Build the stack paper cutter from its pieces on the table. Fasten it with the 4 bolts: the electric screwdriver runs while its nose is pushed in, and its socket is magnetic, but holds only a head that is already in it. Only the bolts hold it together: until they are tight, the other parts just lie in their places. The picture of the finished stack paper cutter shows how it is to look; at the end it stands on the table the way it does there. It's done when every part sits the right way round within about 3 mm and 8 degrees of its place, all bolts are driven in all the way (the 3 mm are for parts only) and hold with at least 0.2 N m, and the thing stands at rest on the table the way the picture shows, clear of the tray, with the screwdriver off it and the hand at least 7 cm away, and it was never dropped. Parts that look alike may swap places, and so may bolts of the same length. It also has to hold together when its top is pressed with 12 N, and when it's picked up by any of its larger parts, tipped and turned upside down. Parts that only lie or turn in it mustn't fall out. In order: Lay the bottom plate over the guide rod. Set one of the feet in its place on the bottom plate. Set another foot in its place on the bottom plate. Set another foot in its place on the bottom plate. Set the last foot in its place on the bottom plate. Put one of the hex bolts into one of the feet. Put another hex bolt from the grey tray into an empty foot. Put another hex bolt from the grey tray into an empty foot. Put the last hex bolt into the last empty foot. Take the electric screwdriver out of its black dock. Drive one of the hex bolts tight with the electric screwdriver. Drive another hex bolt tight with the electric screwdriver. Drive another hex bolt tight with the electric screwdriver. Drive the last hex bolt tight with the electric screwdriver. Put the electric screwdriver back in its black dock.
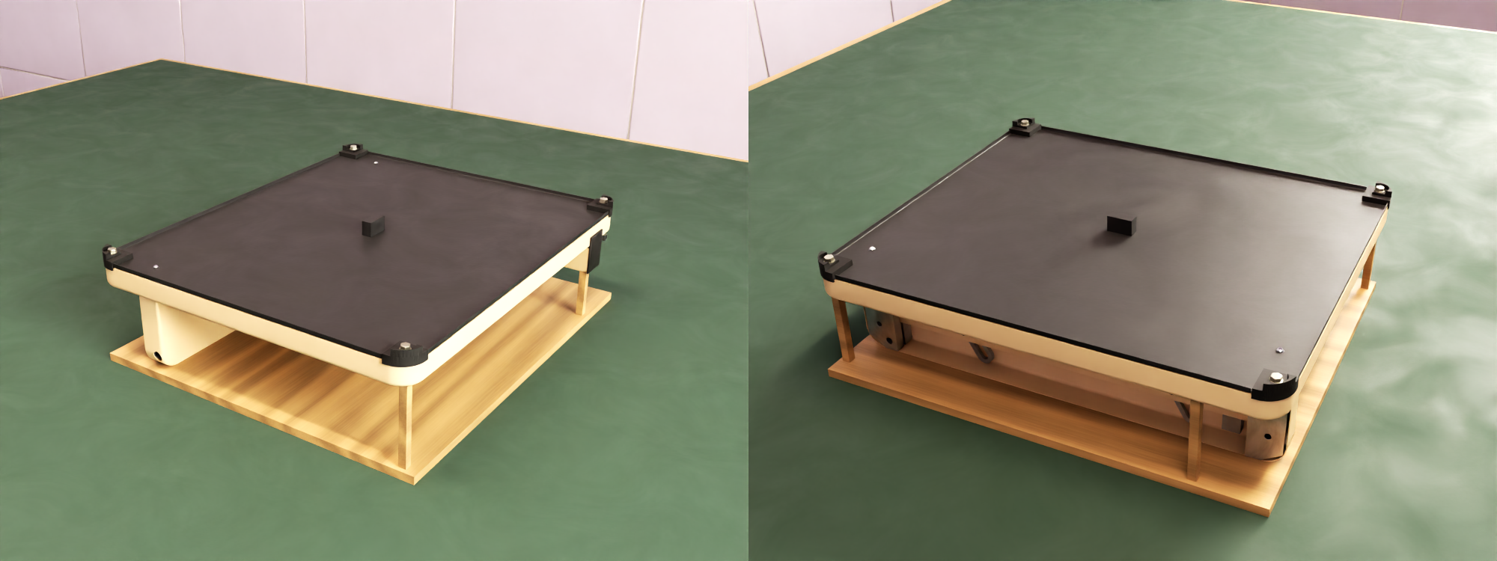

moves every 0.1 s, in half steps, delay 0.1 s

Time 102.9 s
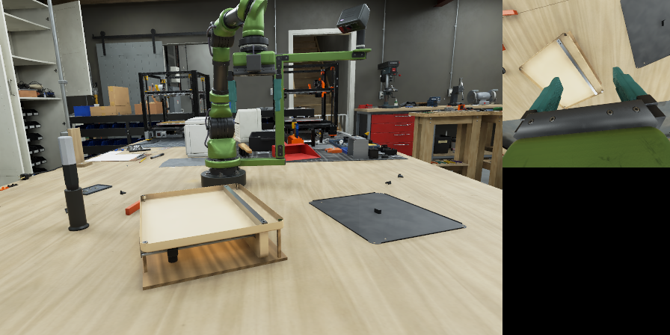C511 R502505442500600500600500497094e478446516

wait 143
R500498500
R500490500
R502482500
R511480502
R525490502500496500460
R548518503500494500460
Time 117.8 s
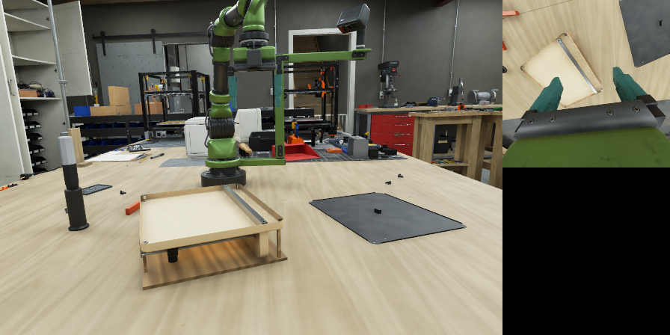C511 R504502442500600500600500497094e479447516

R567544505500492500460
R577560507500492500460
R577564507500490500460
R577562507500490500473
R577560505500492498500
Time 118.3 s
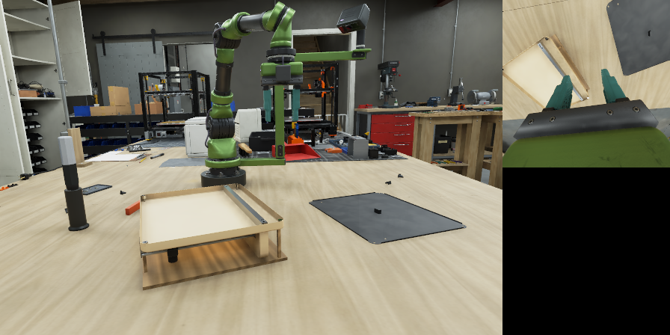C511 R522515444499600500600500505054e485449510

R579560506500492498500
R579560506500490500500
R579560506500490500500
R577562505500490500500
R579562506500490498500
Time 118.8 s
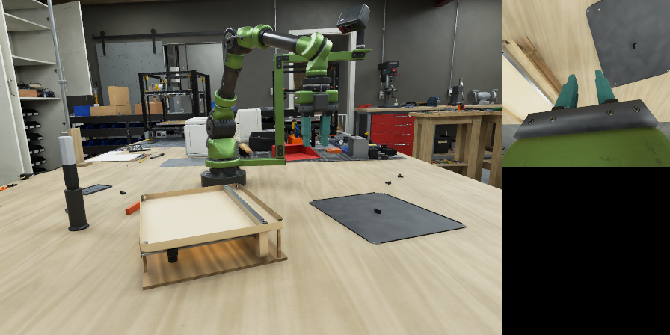C511 R543531446499600501599500513034e495456502

R584562507500492498500
R584560507498492498500
R582560508498490500500
R577560505500490500500
R575562503500492498500
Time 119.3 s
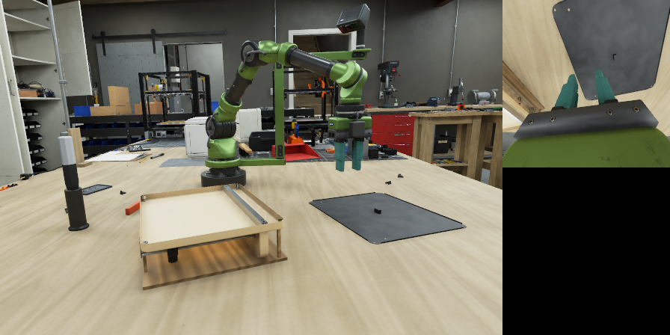C511 R565547448499600500598501522034e510469495

R571562504500492498500
R564562504500492498500
R546558504500494500500
R527548502
R513534501500498498500
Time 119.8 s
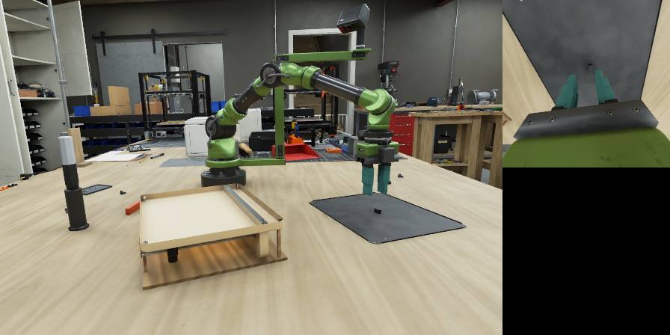C511 R580564449499600501596501528034e521483491

R504522499
hold
hold
hold
hold
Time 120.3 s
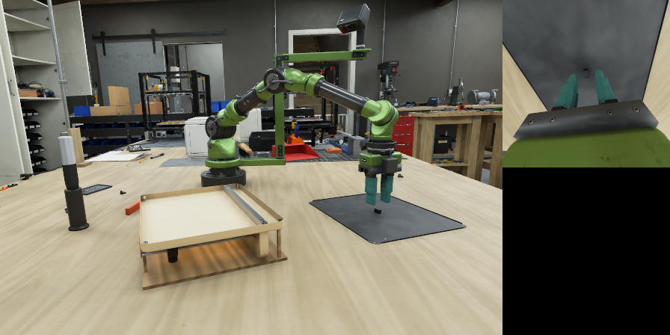C511 R581567449500600501596500529034e521484491

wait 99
R500502500500500500490
R500506500
R500510500
R500516500
R500522500
R500520500
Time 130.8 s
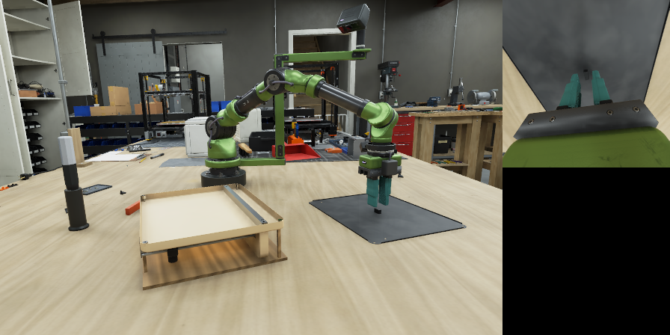C511 R581569449500600501596500528024e522485491

R500516500
R500514500
R500512500
hold
R502502500
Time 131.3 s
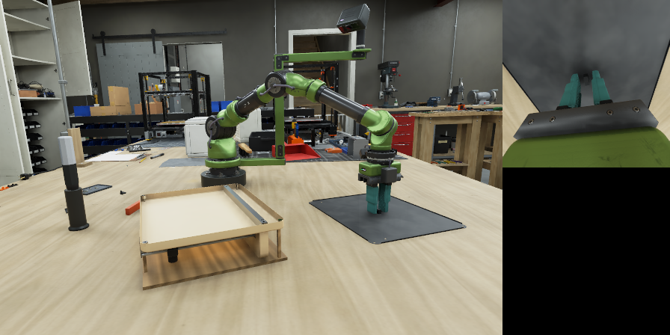C511 R581574449500600501596500529024e522487490

R502502500500500500476
hold
hold
hold
hold
